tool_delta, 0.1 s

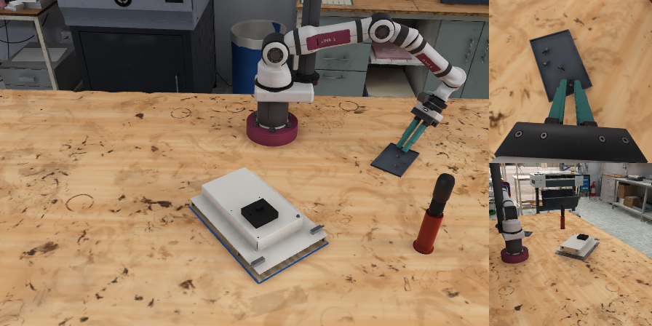R 500 796 1166, -51 82 -26, -45 0 89, 15. Camera 815, 0 60 80, 100 0 0

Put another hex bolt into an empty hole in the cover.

R499500503500500500500
